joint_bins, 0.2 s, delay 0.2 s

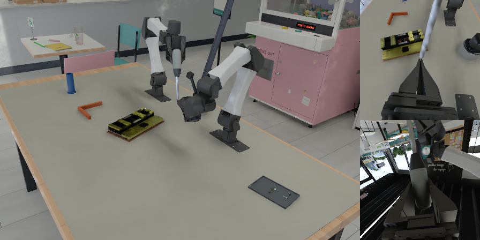R joints 79 -28 127 -7 109 1, 187 63 311, 50 87 -2, -87 50 1, 37. L joints -6 -24 140 62 31 76, 229 149 167, 10 -85 -51, -97 2 -23, 2. Camera 965 1171 723, -52 -72 -45, -82 58 3

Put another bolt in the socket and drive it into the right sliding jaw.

128 127 129 128 128 128 92 129 126 128 128 127 131 0
